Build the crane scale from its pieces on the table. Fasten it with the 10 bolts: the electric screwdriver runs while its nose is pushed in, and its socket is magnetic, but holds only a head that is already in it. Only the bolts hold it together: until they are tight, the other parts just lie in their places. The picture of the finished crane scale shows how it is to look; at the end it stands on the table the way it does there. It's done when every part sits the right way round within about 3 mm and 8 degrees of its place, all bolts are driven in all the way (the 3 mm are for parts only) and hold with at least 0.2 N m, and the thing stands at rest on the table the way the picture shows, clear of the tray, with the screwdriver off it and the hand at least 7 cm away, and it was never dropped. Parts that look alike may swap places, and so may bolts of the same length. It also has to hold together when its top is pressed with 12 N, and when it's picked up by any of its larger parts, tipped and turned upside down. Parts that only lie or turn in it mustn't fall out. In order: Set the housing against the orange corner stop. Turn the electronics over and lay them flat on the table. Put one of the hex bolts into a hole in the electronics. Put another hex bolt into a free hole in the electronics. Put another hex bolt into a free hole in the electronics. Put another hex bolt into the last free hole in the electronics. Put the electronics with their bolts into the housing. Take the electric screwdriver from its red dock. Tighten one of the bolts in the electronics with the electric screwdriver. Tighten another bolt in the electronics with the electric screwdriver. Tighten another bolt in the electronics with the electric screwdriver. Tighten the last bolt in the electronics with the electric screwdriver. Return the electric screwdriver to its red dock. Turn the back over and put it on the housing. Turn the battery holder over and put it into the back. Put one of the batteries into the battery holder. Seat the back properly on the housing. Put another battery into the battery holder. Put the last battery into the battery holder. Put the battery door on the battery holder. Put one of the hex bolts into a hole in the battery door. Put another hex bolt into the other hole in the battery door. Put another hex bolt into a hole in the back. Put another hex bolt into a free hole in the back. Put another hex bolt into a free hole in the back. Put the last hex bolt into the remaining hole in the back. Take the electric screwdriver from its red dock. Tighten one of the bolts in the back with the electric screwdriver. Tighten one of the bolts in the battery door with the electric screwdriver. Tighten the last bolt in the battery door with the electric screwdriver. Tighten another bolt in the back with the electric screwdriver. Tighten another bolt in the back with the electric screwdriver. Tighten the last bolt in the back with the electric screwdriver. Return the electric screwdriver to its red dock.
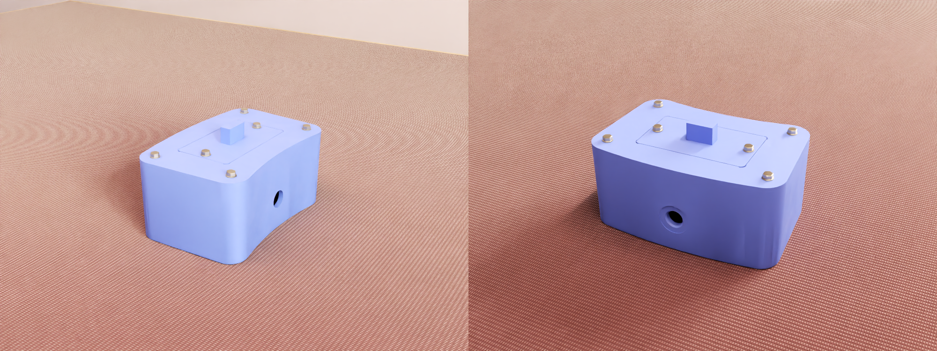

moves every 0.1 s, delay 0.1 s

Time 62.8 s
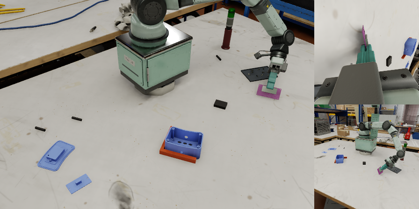C540 R619693507473570434473429435002e575597550

R496488495504500499500
R493489489510500496500
R492492486514501494500
R492496487517501493500
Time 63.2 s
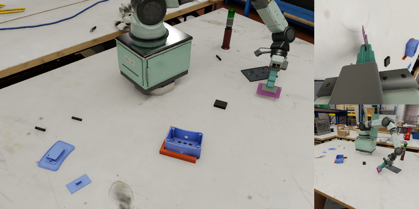C540 R617689504476577441471436429002e574589548

R493499490517500493500
R493500490517500493500
R492500492518500493500
R492500491518500493500
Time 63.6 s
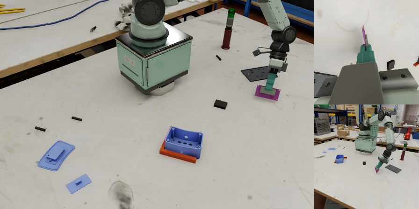C540 R614689500484591462465459416001e573574535

R493500490517500493500
R493501490517501493500
R492500491518501493500
R492501490518500493500
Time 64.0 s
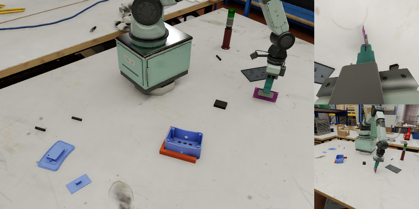C540 R611689496494599486462485409001e569565516

R492501490518500493500
R493501491517500493500
R494500489517500493500
R494500488518501493500
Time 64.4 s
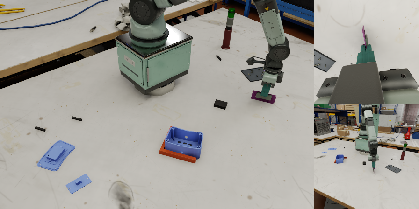C540 R608689492505599512462513408001e561563492

R495499490518501493500
R494499490517500492500
R493499490517500492500
R493500490518500493500
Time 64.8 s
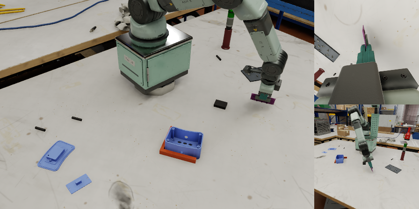C540 R606689487515592536464539415001e549569467

R494500490518500493500
R494500490517500493500
R493500489518501492500
R493501490518501492500
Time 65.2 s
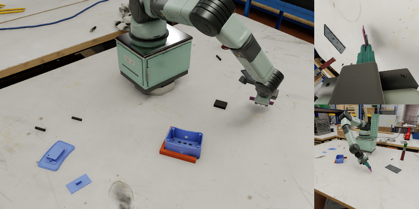C540 R603688483524578558469562428001e534582449

R493503490517500492500
R492506490517500493500
R493510491514500494500
R495514494509500496500
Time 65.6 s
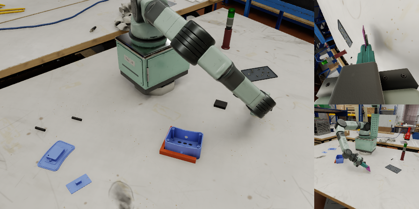C540 R600690478533558575477582447001e521599439

R497514497504500498500
R498512499
R500508500
R500504500
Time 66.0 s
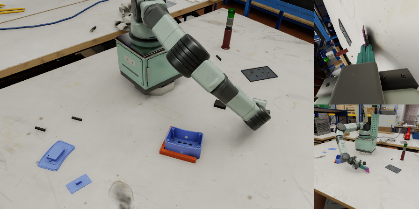C540 R598695477534553578479585452001e518609438

hold
hold
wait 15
R500502500499500500526
hold
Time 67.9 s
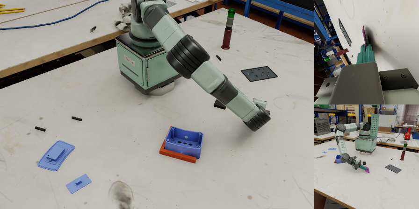C540 R598696477534552578480585452001e518610438

hold
hold
hold
R498510497496501502500
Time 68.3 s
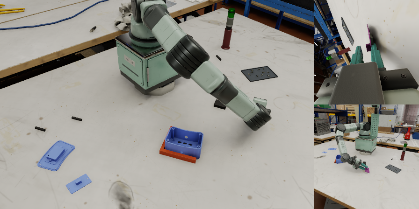C540 R599694478534549580481587454022e518611438

hold
hold
hold
hold
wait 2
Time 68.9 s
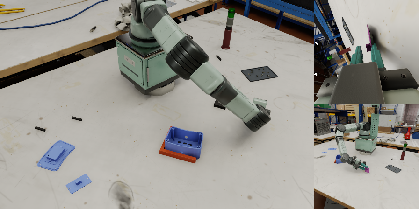C540 R599694478535549580481587455023e518611438

hold
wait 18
R499509498
hold
hold
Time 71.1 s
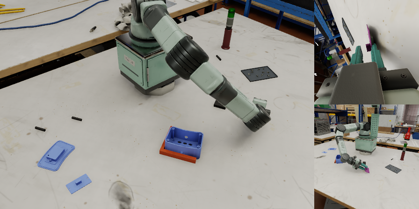C540 R599694478535549580481587455023e518611438

hold
R498509495
R497509492
R495508488
R493506483
R494506486
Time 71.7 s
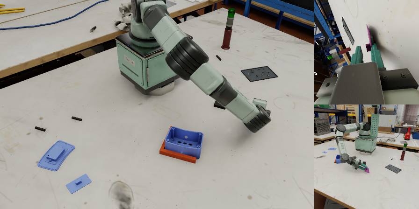C540 R599694477535548580481588456023e517612438

R496506491
hold
hold
hold
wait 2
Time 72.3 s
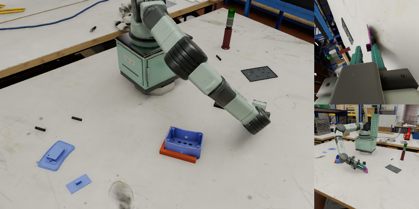C540 R598694474535549580481587455024e517611438

hold
hold
hold
hold
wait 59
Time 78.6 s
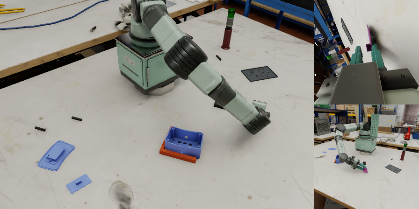C540 R597694474535550580480587454024e517611438

hold
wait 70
R499505499
R499504499
R499503500
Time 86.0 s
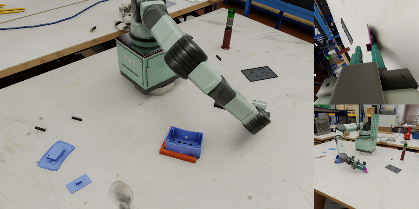C540 R597693474535550579480587454025e517610438

hold
R499502500
hold
hold
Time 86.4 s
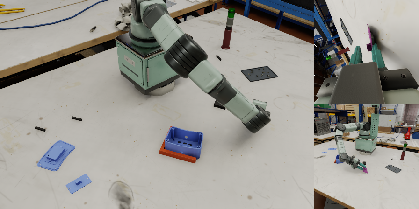C540 R597693474535551579480586453026e517609438

hold
hold
hold
hold
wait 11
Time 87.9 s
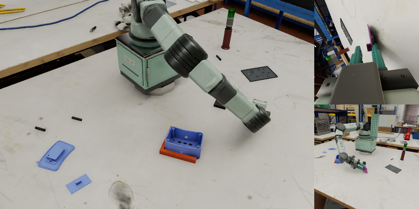C540 R597693474535551579480586453026e517609438

hold
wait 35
R499502499
R499501499
R499500499
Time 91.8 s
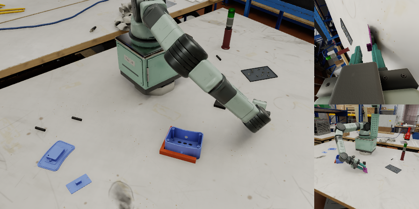C540 R597693474534551579480586453026e517609438

R499499499
R499498499
R499498499
hold
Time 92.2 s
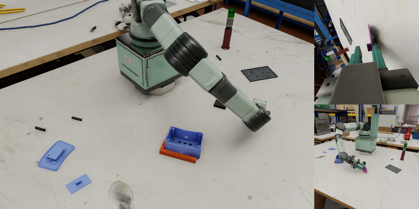C540 R597692474534552578479585452027e517608437

hold
hold
hold
hold
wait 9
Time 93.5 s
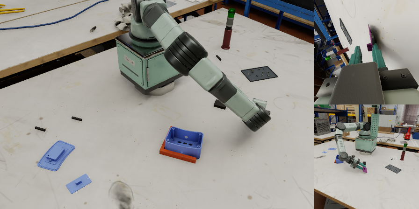C540 R597692473534553578479585452027e517607437

hold
hold
hold
hold
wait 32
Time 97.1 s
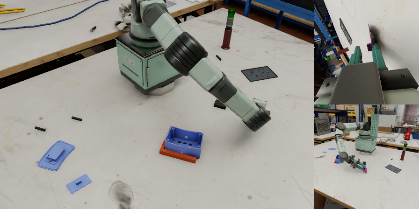C540 R597692473534553578479585452027e517607437

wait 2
R500496500
R500492501
R501485500
R502480499
R501477499
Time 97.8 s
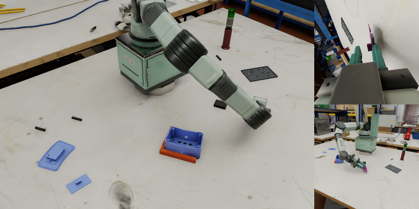C540 R597689474534553578479585452027e516605437

R500477500500500500540
R499476501500500500540
R498476501501500500540
R494474500501500500535
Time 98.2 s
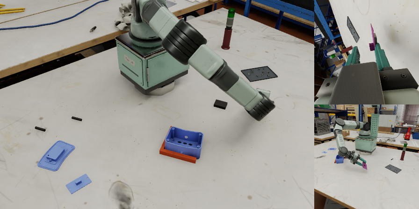C540 R597679474534553578479585451045e514597437

R488474500e482481498
R479478499501502499500
R470483497503504498500
R465489496504505498500
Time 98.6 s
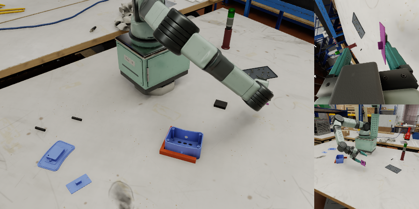C540 R592669473535552578479585453080e507589436

R462492497505505498500
R462494496505506498500
R462495494504506497500
R461496493504506497500
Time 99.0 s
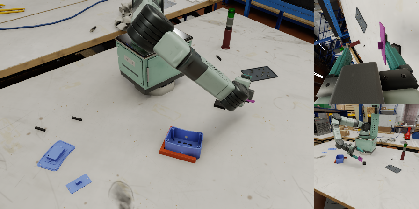C540 R577665472543546577478589460080e489586435

R463496495505506498500
R462497495505506498500
R461497495504506497500
R460498495504506497500
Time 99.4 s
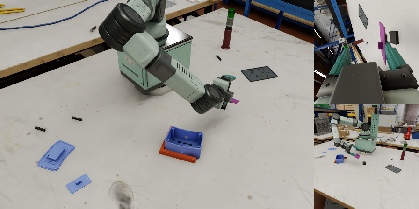C540 R560663469552539576478592468080e470586437

R461499495504506497500
R461500494504506497500
R461501494504506496500
R462501495504506496500
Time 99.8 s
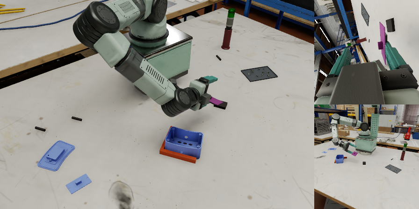C540 R543663467561533572479595475080e451587442

R462501496505506497500
R463502496504506497500
R464504495504506496500
R464507494503505497500
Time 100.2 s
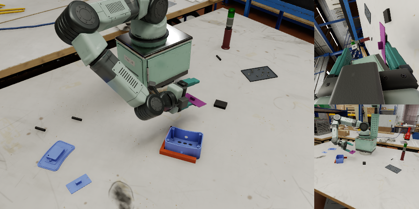C540 R527663465569525568482597482080e437589450

R465512495503504498500
R472521497502503498500e483520511
R482530498
R492531499
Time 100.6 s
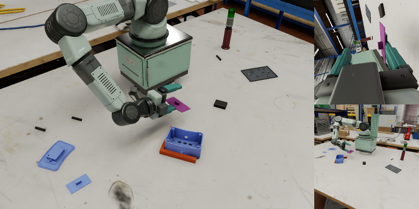C540 R513669463575519564485598487080e427595456

R499526500500500500500
R501519500
R500513500
R500507500
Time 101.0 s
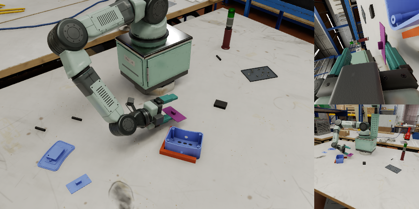C540 R511680463575519563486598488080e427604455

hold
hold
hold
hold
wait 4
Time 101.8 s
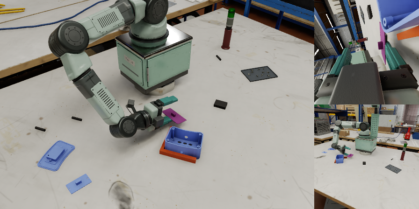C540 R511682463575519563486598488080e427606455

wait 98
R499502499
R499503499
R500504498
R500504498
R500504499
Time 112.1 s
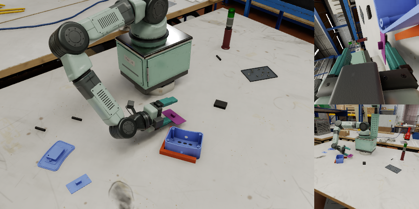C540 R511683462575519563486598488080e428606455

R500504500
R501504500
R501504500
R500504500
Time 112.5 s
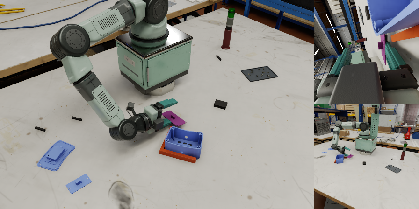C540 R511684462575519563486598488080e428608454

R500504499
R500504499
R500504500
R500504500
